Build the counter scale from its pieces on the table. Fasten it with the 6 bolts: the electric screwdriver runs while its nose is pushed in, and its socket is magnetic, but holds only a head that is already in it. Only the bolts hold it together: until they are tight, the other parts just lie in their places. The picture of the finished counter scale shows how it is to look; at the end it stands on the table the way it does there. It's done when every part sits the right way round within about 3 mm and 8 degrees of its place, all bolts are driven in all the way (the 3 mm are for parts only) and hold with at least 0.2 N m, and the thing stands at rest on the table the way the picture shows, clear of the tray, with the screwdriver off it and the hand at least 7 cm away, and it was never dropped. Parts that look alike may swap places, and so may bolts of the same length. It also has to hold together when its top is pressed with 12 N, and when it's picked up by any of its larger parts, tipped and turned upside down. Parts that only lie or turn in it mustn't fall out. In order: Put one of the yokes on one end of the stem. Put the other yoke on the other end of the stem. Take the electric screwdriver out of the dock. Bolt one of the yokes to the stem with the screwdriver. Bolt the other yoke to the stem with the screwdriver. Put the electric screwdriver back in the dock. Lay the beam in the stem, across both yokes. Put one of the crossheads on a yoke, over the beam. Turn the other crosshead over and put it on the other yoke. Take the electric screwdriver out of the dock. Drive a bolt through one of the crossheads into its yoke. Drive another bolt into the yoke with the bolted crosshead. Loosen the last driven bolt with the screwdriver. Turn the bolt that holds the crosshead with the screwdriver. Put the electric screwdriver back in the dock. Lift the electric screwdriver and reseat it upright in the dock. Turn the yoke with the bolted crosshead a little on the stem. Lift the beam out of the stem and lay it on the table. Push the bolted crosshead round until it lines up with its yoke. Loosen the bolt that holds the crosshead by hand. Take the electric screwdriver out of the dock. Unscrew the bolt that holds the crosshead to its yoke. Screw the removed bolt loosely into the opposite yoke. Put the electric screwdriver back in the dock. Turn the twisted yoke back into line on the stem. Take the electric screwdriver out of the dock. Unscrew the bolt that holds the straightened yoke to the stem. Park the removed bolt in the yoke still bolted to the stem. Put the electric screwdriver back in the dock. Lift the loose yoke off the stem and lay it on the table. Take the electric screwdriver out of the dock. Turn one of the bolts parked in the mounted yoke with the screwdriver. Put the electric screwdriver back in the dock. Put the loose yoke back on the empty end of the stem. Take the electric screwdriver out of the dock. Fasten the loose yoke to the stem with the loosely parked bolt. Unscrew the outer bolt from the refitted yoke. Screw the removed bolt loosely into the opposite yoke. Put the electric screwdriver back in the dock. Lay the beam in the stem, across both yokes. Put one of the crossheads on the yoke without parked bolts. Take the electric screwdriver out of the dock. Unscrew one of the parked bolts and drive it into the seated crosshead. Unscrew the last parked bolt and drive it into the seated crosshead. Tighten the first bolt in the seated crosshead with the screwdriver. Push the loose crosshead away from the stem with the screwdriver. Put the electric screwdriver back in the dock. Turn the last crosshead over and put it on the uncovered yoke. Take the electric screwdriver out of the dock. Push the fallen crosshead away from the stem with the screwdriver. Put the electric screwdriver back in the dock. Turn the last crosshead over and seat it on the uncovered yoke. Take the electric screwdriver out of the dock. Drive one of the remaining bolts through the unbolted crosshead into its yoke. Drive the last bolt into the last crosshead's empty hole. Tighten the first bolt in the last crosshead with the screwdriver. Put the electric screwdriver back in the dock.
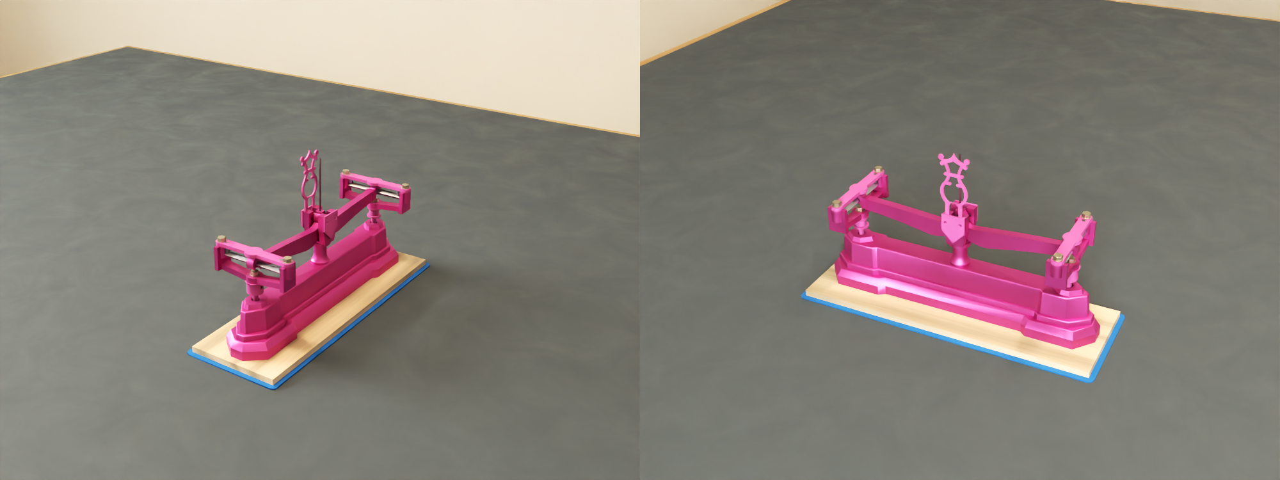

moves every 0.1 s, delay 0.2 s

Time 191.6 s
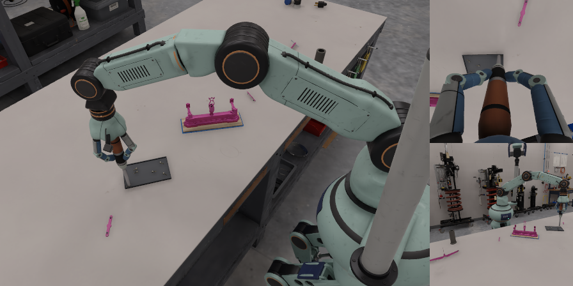C546 R429673401499600498403500525022t500473645i513506643m486507643e514588390

R502490501
hold
hold
hold
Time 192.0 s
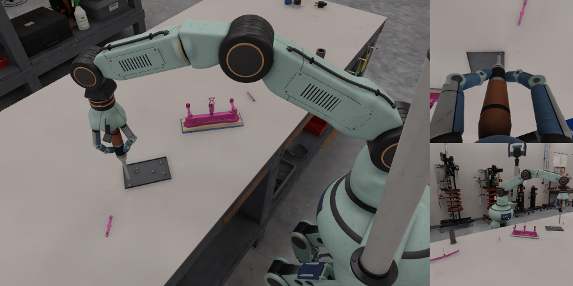C546 R430668402499600498403500525022t500473645i513506643m486507643e515586390

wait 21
Rm519480482
hold
hold
hold
hold
hold
hold
hold
hold
hold
hold
R502495503499502501500
R504489506496505502500
R506480512492510503500
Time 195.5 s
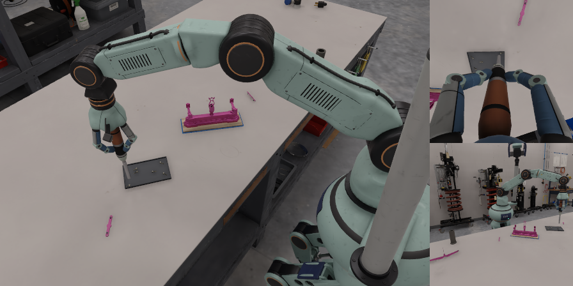C546 R430668402499600498403500525022t500473645i513506643m486507643e515585390

R509472517488515504500
R512467521484519504500
R515464525481521505500
R517469525479523505500
